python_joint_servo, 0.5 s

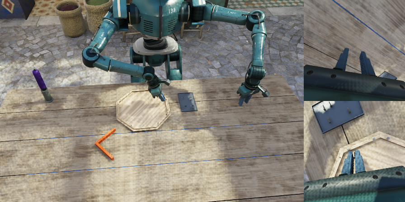R joints 74 30 -103 109 -109 53 3, 378 -3 56, 4 39 -92, 99 -17 -3, 6. L joints 102 59 -125 80 -79 67 37, 494 421 113, 0 0 -100, 34 -94 0, 30. Torso joints 395. Base. Camera 1289 -153 1064, -66 6 -75, 9 100 0
right.servo_j([1.299, 0.527, -1.799, 1.903, -1.907, 0.919, 0.046])
right.gripper.move(0.006)
left.servo_j([1.777, 1.025, -2.181, 1.402, -1.381, 1.168, 0.650])
left.gripper.move(0.030)
torso.move(0.395)
base.move(0.000, 0.000, 0.000)

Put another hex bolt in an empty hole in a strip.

right.servo_j([1.481, 0.585, -1.928, 1.922, -1.748, 1.326, 0.012])
right.gripper.move(0.000)
left.servo_j([1.786, 1.028, -2.180, 1.406, -1.381, 1.178, 0.651])
torso.move(0.390)
